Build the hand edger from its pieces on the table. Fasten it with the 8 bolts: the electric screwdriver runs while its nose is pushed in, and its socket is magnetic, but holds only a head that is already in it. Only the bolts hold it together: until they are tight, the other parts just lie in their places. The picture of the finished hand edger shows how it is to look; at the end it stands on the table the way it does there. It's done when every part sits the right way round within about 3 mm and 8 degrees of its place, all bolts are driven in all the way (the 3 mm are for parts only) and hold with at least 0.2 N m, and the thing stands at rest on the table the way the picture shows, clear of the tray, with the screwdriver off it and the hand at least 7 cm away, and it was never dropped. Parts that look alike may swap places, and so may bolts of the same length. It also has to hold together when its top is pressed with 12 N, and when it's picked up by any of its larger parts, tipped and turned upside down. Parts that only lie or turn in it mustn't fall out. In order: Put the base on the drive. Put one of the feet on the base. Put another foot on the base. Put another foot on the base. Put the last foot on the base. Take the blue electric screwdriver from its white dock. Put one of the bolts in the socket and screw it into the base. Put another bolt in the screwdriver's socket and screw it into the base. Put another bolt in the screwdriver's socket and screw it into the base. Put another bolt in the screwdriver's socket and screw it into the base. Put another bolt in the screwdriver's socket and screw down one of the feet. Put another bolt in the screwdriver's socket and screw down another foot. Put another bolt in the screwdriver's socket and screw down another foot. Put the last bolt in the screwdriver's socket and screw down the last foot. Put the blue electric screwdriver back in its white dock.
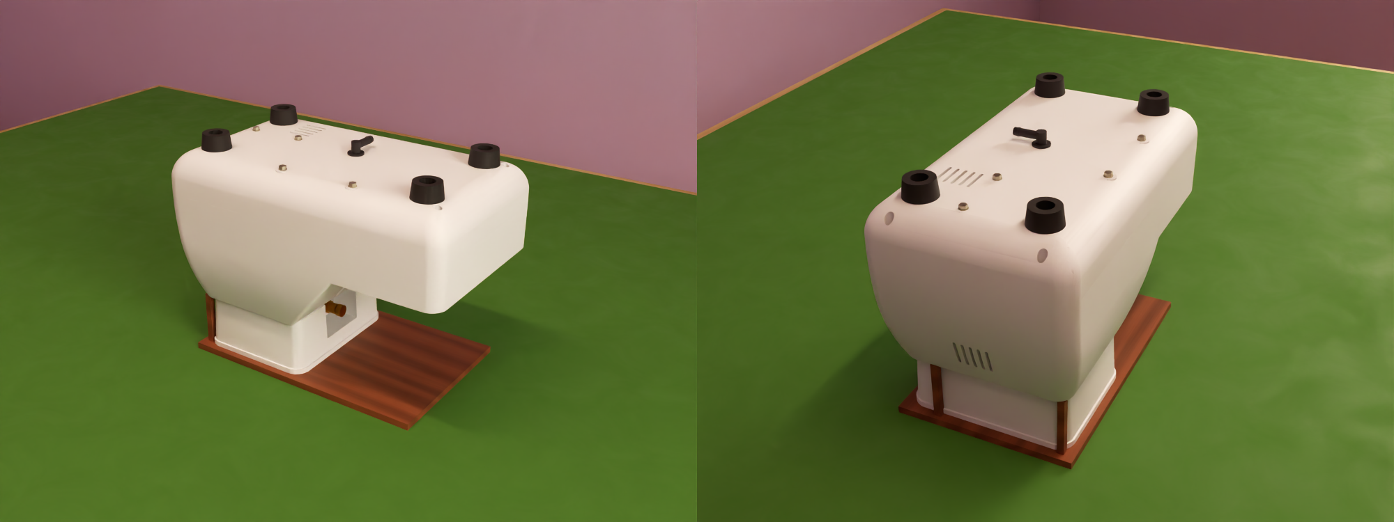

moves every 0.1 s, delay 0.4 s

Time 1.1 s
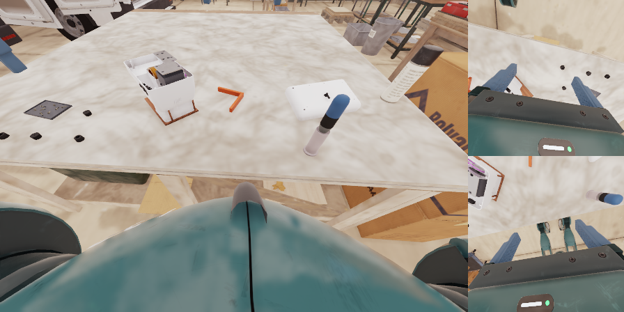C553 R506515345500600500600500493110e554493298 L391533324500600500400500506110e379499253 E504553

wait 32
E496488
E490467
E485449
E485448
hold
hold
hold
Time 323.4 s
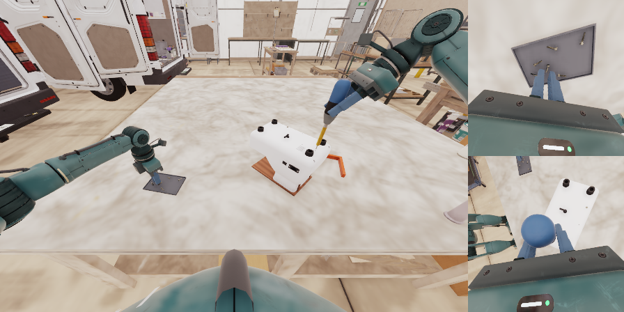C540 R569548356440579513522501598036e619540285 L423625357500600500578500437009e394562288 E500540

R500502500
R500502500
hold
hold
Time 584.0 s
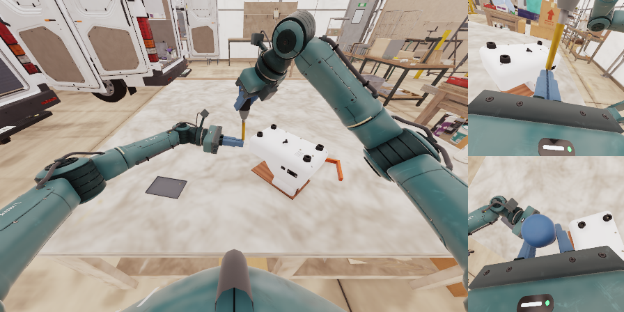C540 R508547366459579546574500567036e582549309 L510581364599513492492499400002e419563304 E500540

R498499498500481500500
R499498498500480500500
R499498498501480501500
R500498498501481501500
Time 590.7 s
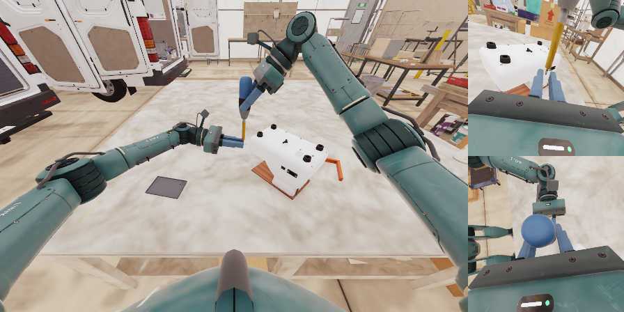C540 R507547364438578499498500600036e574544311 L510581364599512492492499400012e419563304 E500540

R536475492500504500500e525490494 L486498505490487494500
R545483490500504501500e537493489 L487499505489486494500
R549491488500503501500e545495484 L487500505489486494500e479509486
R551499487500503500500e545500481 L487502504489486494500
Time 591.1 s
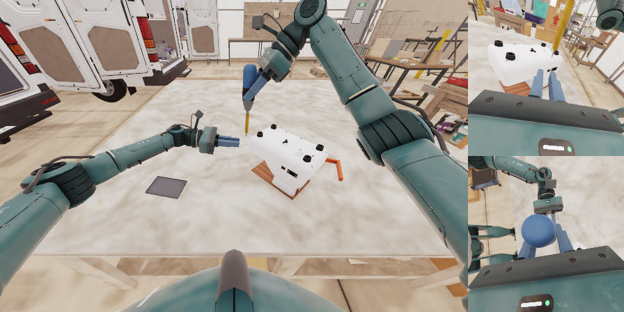C540 R513537362438579500500500600036e576539310 L505580365600508502503492400012e412565300 E500540

R552503488499504500500 L486502504489486493500e479514486
R551506487500504500500e538508478 L486497504489486493500
R550514487500504500500e541506473 L487502503488487493500
R545517489500503500500 L488499503488487493500e488511486
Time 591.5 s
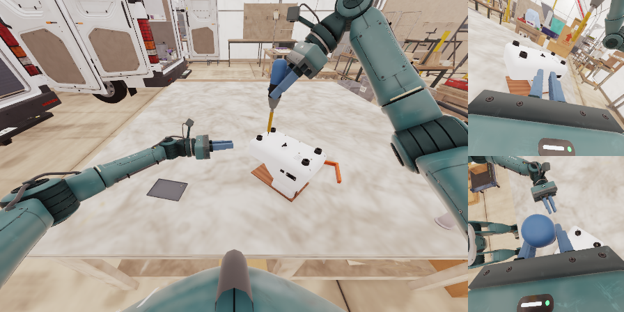C540 R533536358438578504506500600036e594540305 L499583367598502522522475406012e405570293 E500540

R539523490499503500500e529512475 L488503502488487493500
R527523494499503500500 L487503503488487492500
R519520496 L486501503488487492500
R510519497500501499500 L487504503488488492500
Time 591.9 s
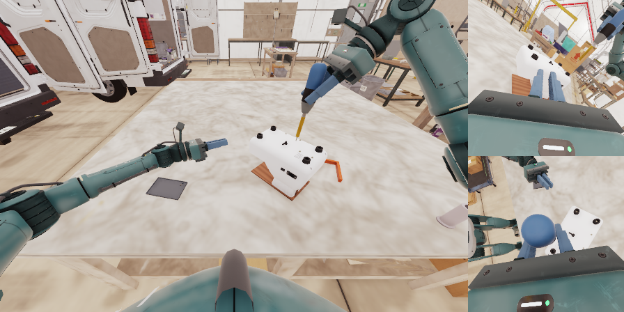C540 R554540353438578507511500599036e609544295 L494582368591497541536456418012e398572287 E500540

R505514499 L487503504488488492500
R502508500500501500500 L486504503488488492500
R500504499 L486504502488488492500
L487505502487488492500
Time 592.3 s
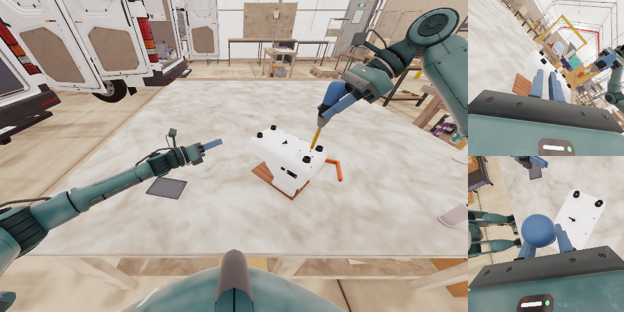C540 R563549351438578509514500599036e617548287 L488582370581496558544438435012e395577281 E500540

R500500500 L487505502487488492500
L486506502487488492500
L486506502488488492500
L487506502488488492500
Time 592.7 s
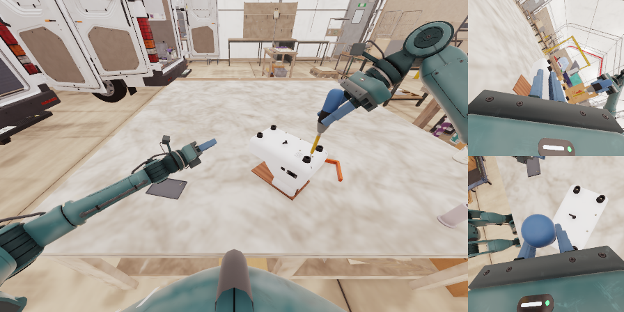C540 R563552351438578509515500599036e618549286 L483584371569500572545423456012e395583275 E500540

L487506502487488492500e507517492
L487507501487489492500
L488507501487489491500
L488506501488488492500
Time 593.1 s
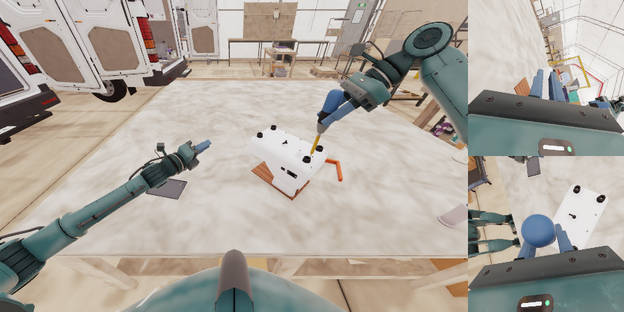C540 R563552351438578509515500599036e617549286 L477587372556507583541411479012e396589270 E500540

L488508500487488492500
L488508500487488492500
L488508501487488492500
L488509500487489492500
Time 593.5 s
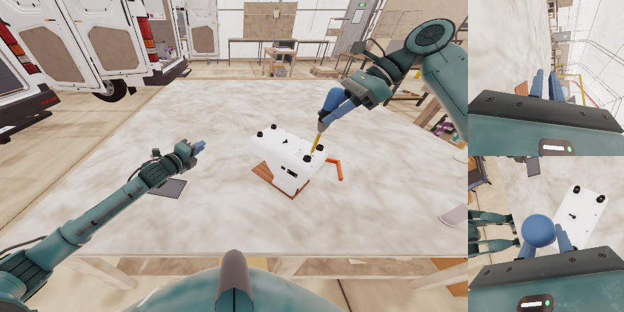C540 R563550351438578509515500599036e617549286 L471589372543517589531405503012e399594268 E500540

L487509500487489492500
L487509500487488492500
L488509500487488493500
L489510499487488493500
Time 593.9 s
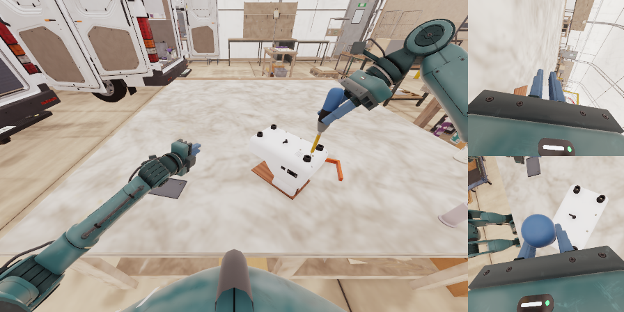C540 R563551351438578509515500599036e617549286 L466592372530530590517405526012e403597267 E500540

L488510499487488493500
L489510499487489493500
L489510499487489493500
L490511498486488493500
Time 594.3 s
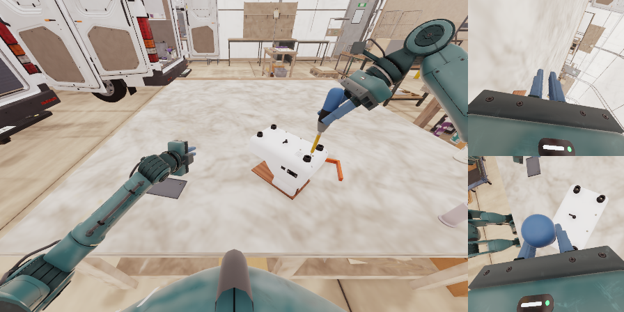C540 R563551351438578509515500599036e617549286 L461596372519545587500411545012e407598269 E500540

L490511498486488493500
L490511497486488493500
L490511497486489494500
L491512497486489494500
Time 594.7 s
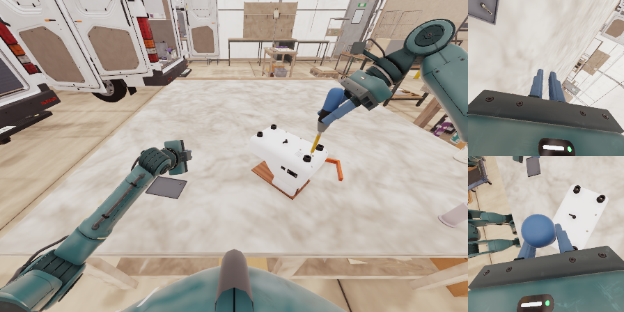C540 R563551351438578509515500599036e617549286 L456601372510560580482422560012e410599272 E500540

L490512497486488495500
L491513497486488495500
L491513496485488495500
L492513496485489495500
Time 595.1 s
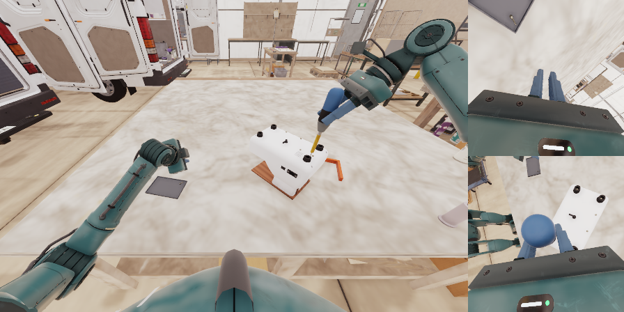C540 R563551351438578509515500599036e617549286 L452606370504574567464439570012e414598276 E500540

L493513496485489496500
L493513497485489496500
L494513497485489496500
L495513496485490497500
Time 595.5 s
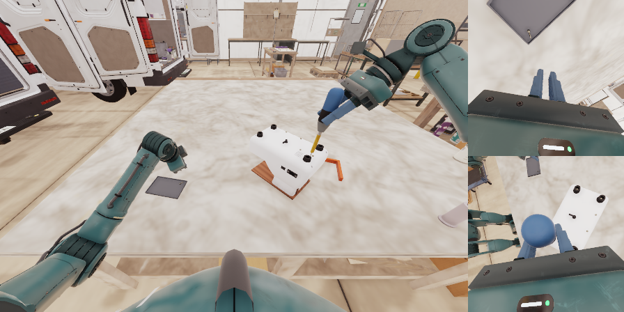C540 R563551351439578509515500599036e617549286 L448612369501587550448458574012e418597280 E500540

L496513496484490498500
L496514496484489498500
L497514496484490498500
L498515496486492498500
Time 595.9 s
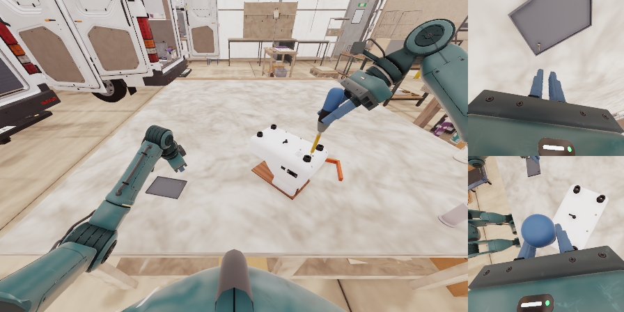C540 R563551351439578509515500599036e617549286 L446617368499596529434477572012e423594286 E500540

L499516497489494499500
L499517499493496500500
L500516500497498500500
L500511500
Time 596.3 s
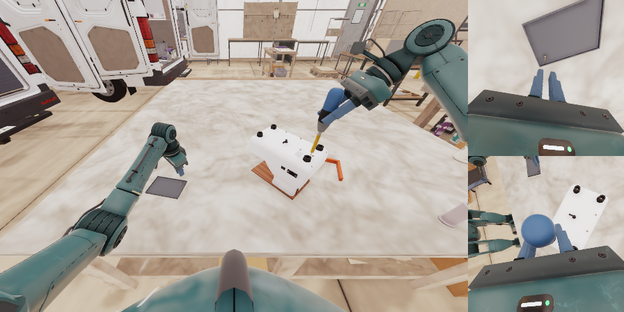C540 R563551351439578509515500599036e617549286 L444625366500600504423497564012e428590292 E500540

L500507500
hold
hold
hold
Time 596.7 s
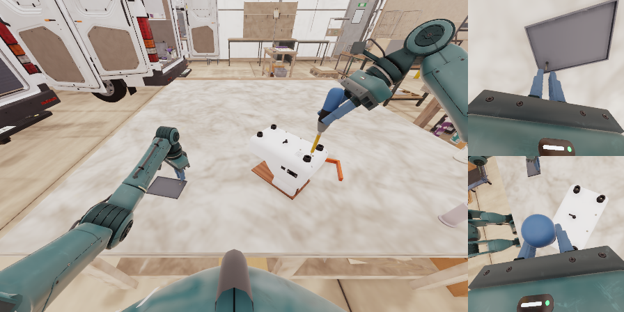C540 R563551351438578509515500599036e617549286 L444630366500600500421500562012e430589293 E500540

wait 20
R499499500
R496500500
R494502501
R495503501
R498503501
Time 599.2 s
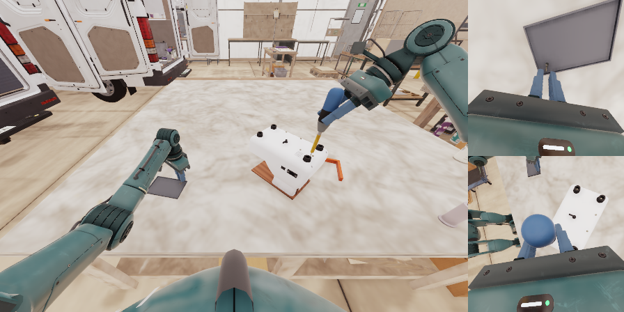C540 R563551351438578509515500599036e617549286 L444631366500600500421500562012e430589293 E500540

R500504500
R501504500
R501502500
R500501499
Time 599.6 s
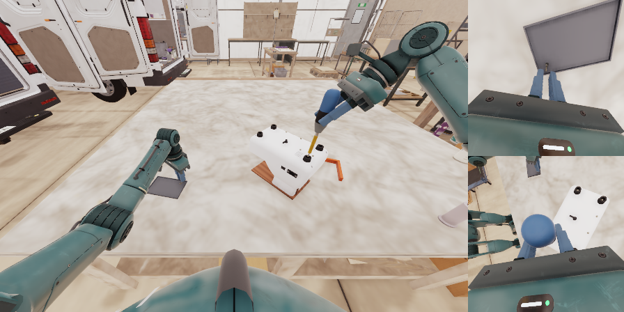C540 R561552351439578509515500599036e617549287 L444631366500600500421500562012e430589293 E500540

R500501499
R500501500
R500501500e502498498
R500502500
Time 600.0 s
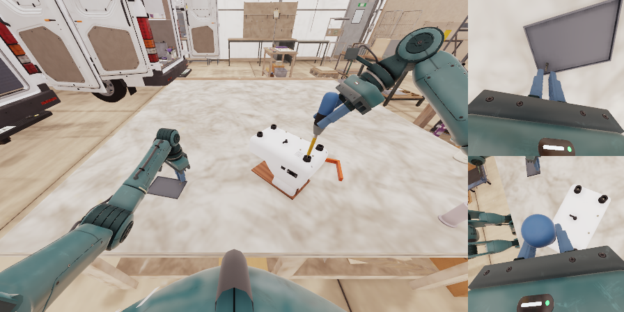C540 R561554351438578509515500599036e617550286 L444631366500600500421500562012e430589293 E500540

hold
hold
hold
hold
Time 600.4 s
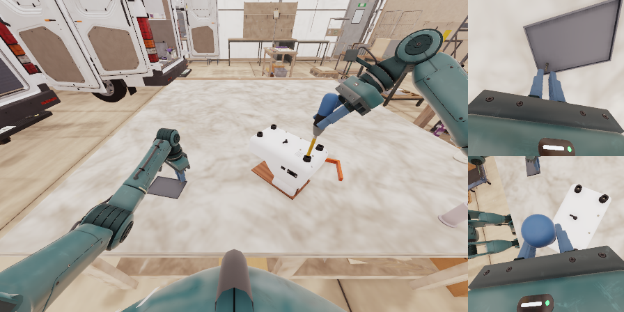C540 R561554351438578509515500599036e618550286 L444631366500600500421500562012e430589293 E500540

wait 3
R500499500
R500496500
hold
hold
R500500500
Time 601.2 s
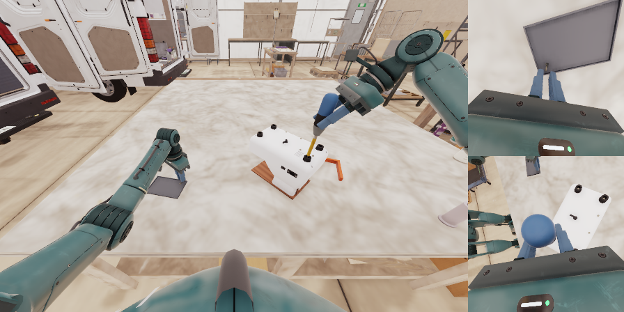C540 R561554351438578509515500599036e618550286 L444630366500600500421500562012e430589293 E500540

R500502500
R500502499
hold
hold
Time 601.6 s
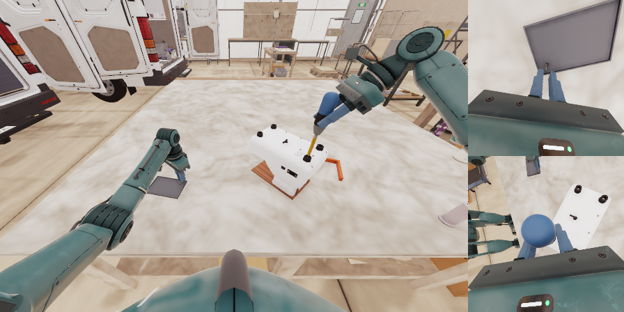C540 R561553351439578509515500599036e617549286 L444630366500600500421500562012e430589293 E500540

hold
hold
hold
hold
